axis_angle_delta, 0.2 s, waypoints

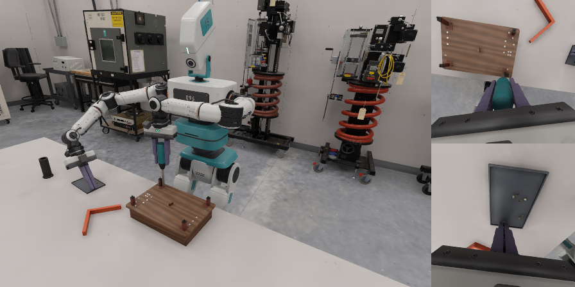R 503 -329 19, 7 49 -87, -99 13 0, 2. L 376 6 197, 0 0 -100, 26 -97 0, 37. Base. Camera 1070 628 687, -81 -42 -40, -48 88 4

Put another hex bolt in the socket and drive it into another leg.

right position: -0.1 -0.4 0.5; gripper: 0.3
left position: 0.1 0.0 -0.5; gripper: 0.0
base: 0.0 0.0 0.0
